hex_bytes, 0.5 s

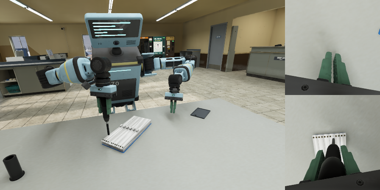R -187 272 587, -3 100 -9, -93 0 36, 34. L 181 405 830, -12 94 -31, -91 2 41, 6. Base. Camera 474, -1 32 95, 100 4 0

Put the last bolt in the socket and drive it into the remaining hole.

800800800800800800FF76115D378A9326A73EFEBF800800800
